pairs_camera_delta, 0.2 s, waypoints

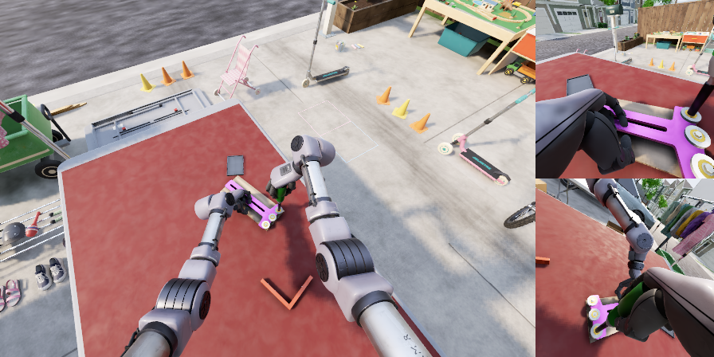R 48 56 791, 0 56 83, -99 10 -7, 19, tips 15 32 124, 22 66 125, 5 67 125, -12 43 56, -28 40 51. L -79 119 929, 50 56 67, -10 80 -59, 5, tips 16 -32 108, 22 -61 109, 5 -44 74, -11 -40 66, -27 -38 59. Base. Head 0 58. Camera 1627, 0 -53 -85

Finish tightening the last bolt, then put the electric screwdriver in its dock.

R: position x=+0 y=+1 z=+1 rotation rx=-0.1 ry=+0.2 rz=-0.2 grip=-15 thumb thumb_x=+4 thumb_y=+30 thumb_z=-13 index index_x=-1 index_y=-16 index_z=-5 middle middle_x=+0 middle_y=-16 middle_z=-6 ring ring_x=+0 ring_y=+0 ring_z=+0 little little_x=+0 little_y=-1 little_z=+1 | L: position x=+0 y=+3 z=+2 rotation rx=-0.5 ry=-0.2 rz=+0.4 grip=+3 thumb thumb_x=+0 thumb_y=+0 thumb_z=+0 index index_x=+1 index_y=-7 index_z=+4 middle middle_x=+0 middle_y=+0 middle_z=+0 ring ring_x=+0 ring_y=+0 ring_z=+0 little little_x=+0 little_y=+0 little_z=+0 | base forward=+0 left=+0 turn_left=+0.0 | head pan=+0.2 tilt=+0.0
